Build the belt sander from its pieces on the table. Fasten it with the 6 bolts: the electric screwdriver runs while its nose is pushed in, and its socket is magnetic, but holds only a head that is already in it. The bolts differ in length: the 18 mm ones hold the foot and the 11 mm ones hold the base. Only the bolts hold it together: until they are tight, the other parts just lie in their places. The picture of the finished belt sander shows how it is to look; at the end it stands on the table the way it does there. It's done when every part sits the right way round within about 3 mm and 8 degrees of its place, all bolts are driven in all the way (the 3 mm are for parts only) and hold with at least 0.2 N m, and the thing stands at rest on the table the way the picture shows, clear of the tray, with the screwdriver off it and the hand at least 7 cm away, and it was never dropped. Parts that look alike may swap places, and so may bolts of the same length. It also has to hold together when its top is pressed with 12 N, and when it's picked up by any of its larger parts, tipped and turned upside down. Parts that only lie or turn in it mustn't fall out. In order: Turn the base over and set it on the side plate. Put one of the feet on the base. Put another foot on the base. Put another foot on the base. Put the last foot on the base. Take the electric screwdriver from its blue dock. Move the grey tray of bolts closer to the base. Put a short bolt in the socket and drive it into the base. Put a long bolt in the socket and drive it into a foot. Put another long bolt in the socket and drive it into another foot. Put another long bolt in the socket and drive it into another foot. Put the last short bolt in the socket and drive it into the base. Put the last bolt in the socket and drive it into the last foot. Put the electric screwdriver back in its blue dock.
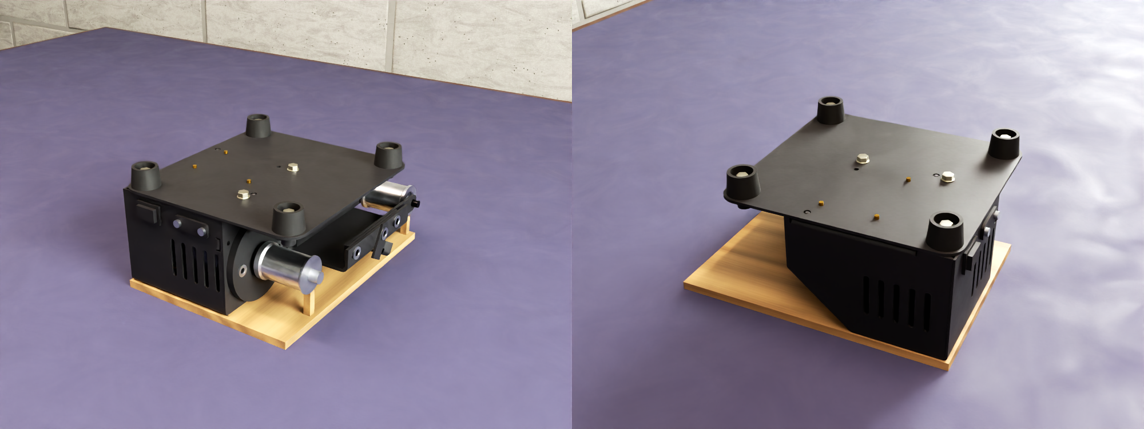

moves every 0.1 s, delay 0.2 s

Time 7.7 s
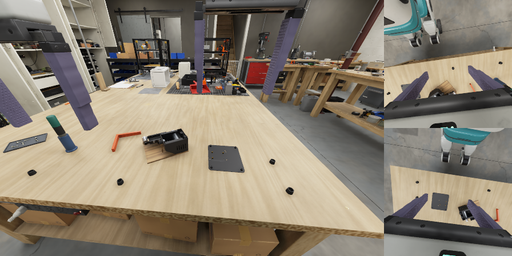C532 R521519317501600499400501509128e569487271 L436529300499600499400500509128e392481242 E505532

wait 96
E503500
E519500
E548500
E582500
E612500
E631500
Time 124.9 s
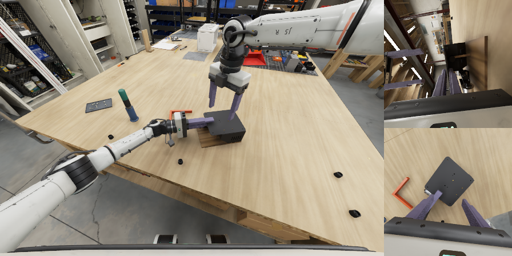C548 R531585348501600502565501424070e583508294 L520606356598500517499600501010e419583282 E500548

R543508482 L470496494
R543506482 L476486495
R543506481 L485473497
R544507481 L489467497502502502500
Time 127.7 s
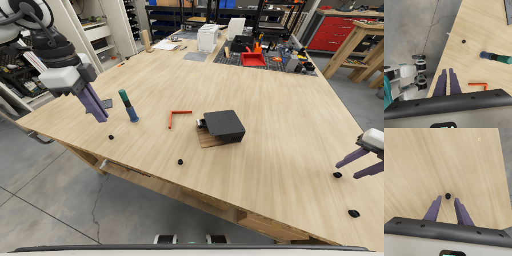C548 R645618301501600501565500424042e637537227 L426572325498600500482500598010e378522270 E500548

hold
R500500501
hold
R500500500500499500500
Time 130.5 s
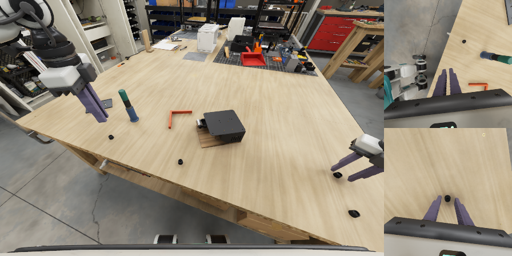C548 R645626301501600501566500425042e637537229 L427572325498600500482500598010e378522270 E500548

hold
R500500500500500500460
R500500500500500500460
R500500500500500500460
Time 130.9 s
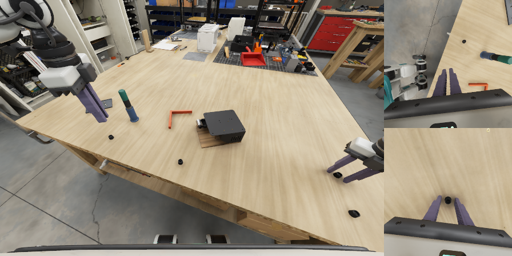C548 R645627301501600501566500425042e637537230 L427572325498600500482500598010e378522270 E500548

R500499500500500500460
hold
hold
hold
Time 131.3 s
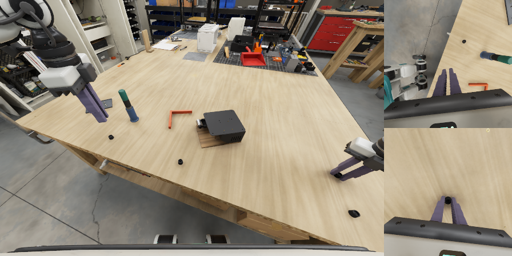C548 R645627301501600501566500425020e637537230 L427572325498600500482500598010e378522270 E500548

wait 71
R500498500
R500490500
R499480501
R496471502
R491465504
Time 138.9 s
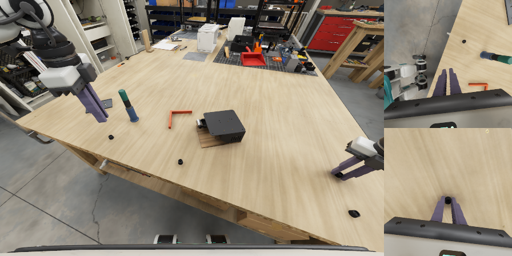C548 R645624301501600501566500425020e637537228 L427572325498600500482500598010e378522270 E500548

R483462508
R476463511
R472468514
R469475515
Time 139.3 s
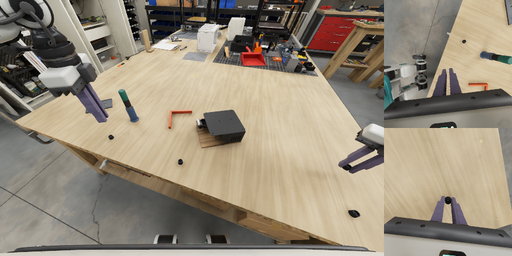C548 R639608304501600502565500424020e637536229 L427572325498600500482500598010e378522270 E500548

R464482518
R458487521
R454492522
R453494523
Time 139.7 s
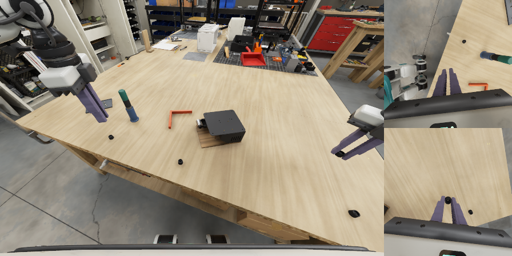C548 R625598311502600501565500424020e636531238 L427572325498600500482500598010e378522270 E500548

R453496522
R454496521
R456496522
R457496522
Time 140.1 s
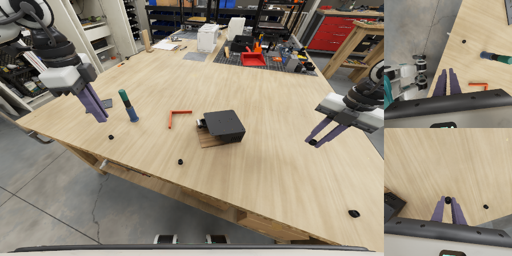C548 R604596321502600501566500424020e631526253 L427572325498600500482500598010e378522270 E500548

R456498521
R455498521
R455498521
R456498520e473491531
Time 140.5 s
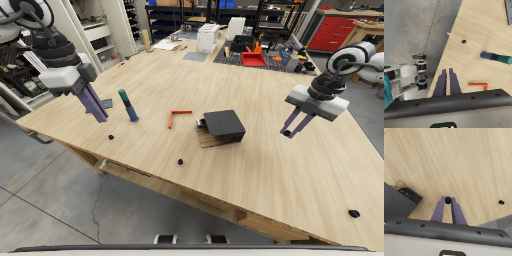C548 R584594330501600501565500424020e623523269 L427572325498600500482500598010e378522270 E500548

R456498521
R458500521
R465506517
R475511512
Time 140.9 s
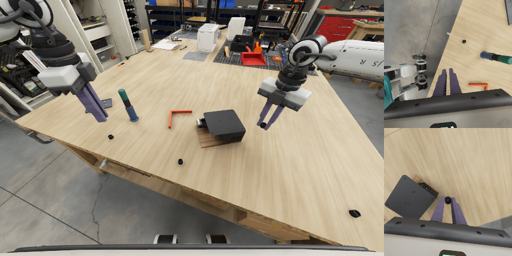C548 R564593339501600501566500424020e609519282 L427571325498600500482500598010e378522270 E500548

R486516507
R494519504
R499518502
R500514500
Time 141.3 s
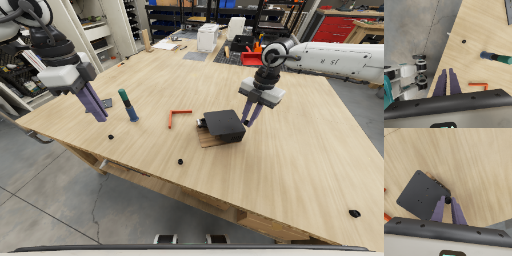C548 R555599344501600501566500424020e603522288 L427571325498600500482500598010e378522270 E500548

hold
R501502500
hold
hold
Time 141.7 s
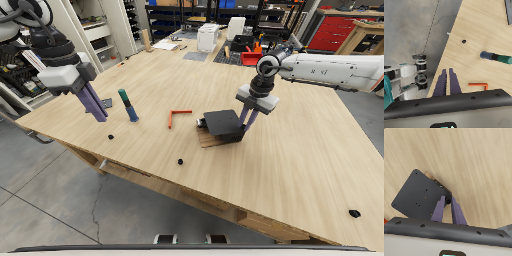C548 R555603344501600502566501425020e604524288 L427571325498600500482500598010e378522270 E500548

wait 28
R500503501
R500505502
R500505501
R500503500
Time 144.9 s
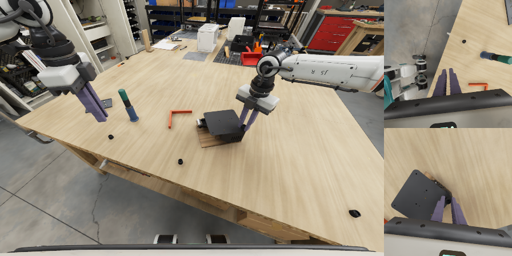C548 R555604345501600501566500424020e603525288 L427571325498600500482500598010e378522270 E500548

hold
hold
hold
hold
hold
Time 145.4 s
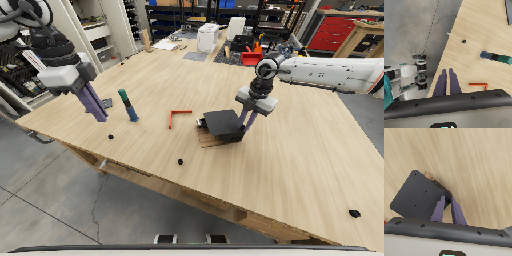C548 R555605345501600502566500425020e603525288 L427571325498600500482500598010e378522270 E500548

hold
hold
hold
R500500500500500500515
R500500500500500500512
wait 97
R500496501
R500489501
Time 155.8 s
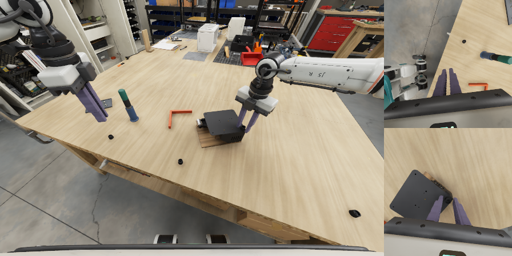C548 R555605345501600501566500425032e603525288 L427571325498600500482500598010e378522270 E500548

R501481499
R504477496500501500510
R511481489
R520490481500500500500
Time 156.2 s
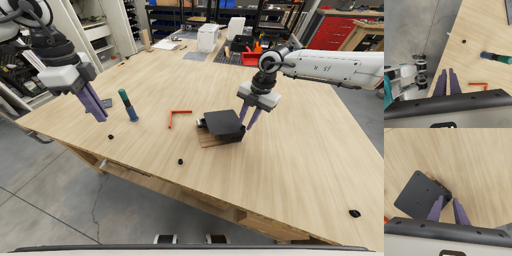C548 R556597344501600502565501424032e604522287 L427571325498600500482500598010e378522270 E500548

R527499475
R531504470e530500471
R533505468
R534505467
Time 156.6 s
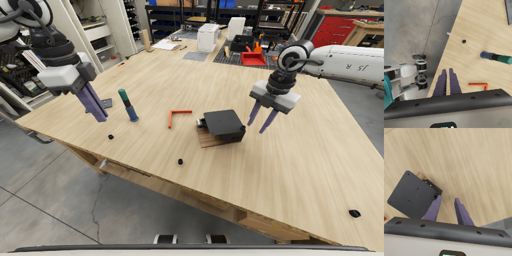C548 R567596334501600502565501424042e616521276 L427571325499600500482500598010e378522270 E500548

R535505467
R535505468
R533505468
R532505466
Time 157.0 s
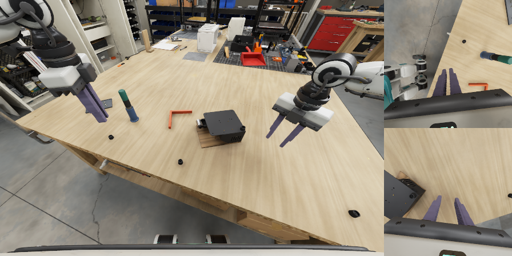C548 R584599318501600503565501424042e628525259 L427572325499600500482500598010e378522270 E500548

R533505466
R534505468
R534505470
R533505469
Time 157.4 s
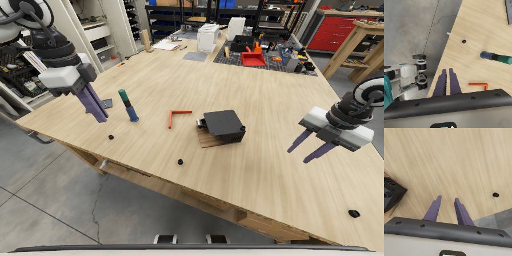C548 R597601305501600502565501424042e636532240 L427572325499600500482500598010e378522270 E500548

R534505468
R535506467e499521455
R534507468 Le500500500
R532506469e493518461
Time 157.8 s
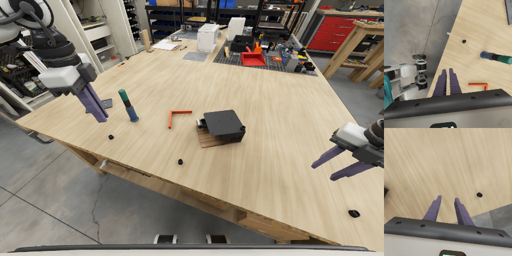C548 R612602291501600502565501424042e637539219 L427571325499600500482500598010e378522270 E500548

R533506469
R534508468
R531509470
R525512475e489509475
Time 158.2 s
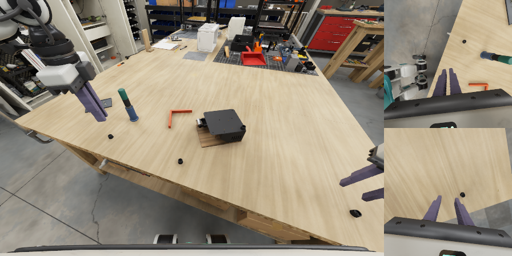C548 R627605277501600502565501424042e633545201 L427571325498600500482500598010e378522270 E500548

R517517483
R509522491
R504522497
R501519499
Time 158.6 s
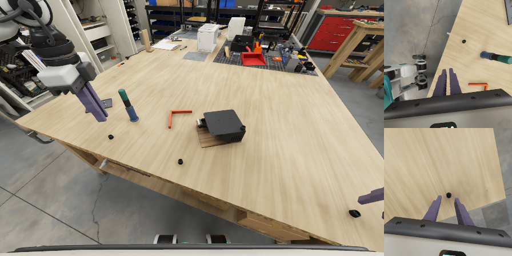C548 R635613269501600501565501424042e629548194 L427571325498600500482500598010e378522270 E500548

R499512500
R499505500
Re499504500
hold
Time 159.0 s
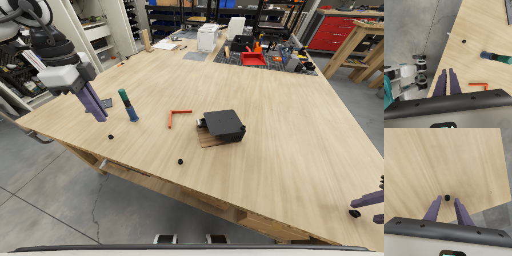C548 R635619269501600501565500424042e629548193 L427571325498600500482500598010e378522270 E500548

hold
hold
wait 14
R500502500
R498509499
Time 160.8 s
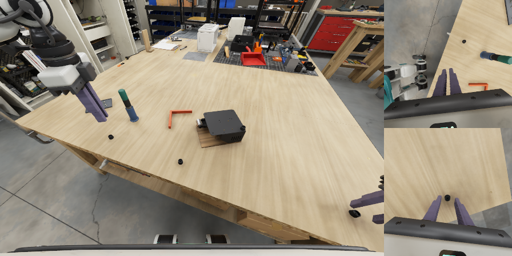C548 R635619269501600501565500424042e629549193 L427571325498600500482500598010e378522270 E500548

R497515499
R499517500
R501514501
R500508500
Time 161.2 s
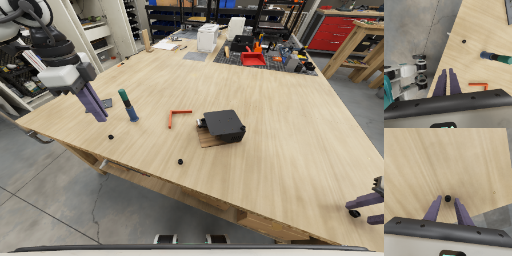C548 R634625268501600501565500424042e629548194 L427571325498600500482500598010e378522270 E500548

hold
hold
R500500500500500500460
R500500500500500500460
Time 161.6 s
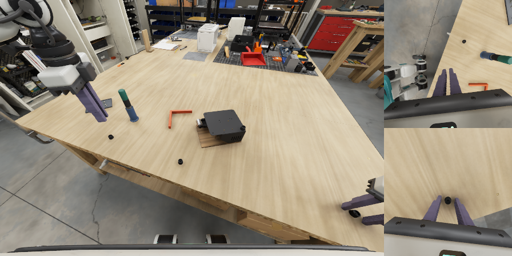C548 R634626269501600501565500424042e630548194 L427571325498600500482500598010e378522270 E500548

R500500500500500500460
hold
R500500500500500500476
hold
hold
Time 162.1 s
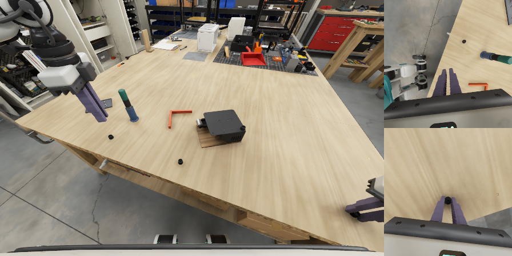C548 R634626269501600501565500424020e630548194 L427571325498600500482500598010e378522270 E500548

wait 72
R500496500
R500487500e498503497
R498477500
R496468503
R491464506e503499506
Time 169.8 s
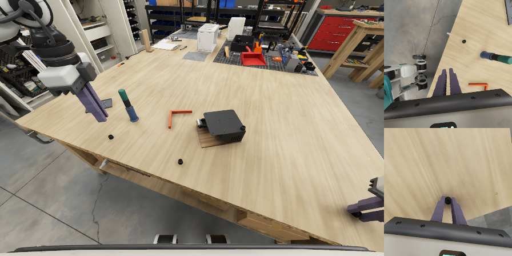C548 R634623269501600502565500424020e629549193 L427572325498600500482500598010e378522270 E500548

R483463511
R476465515
R471470517
R467476520e511493528
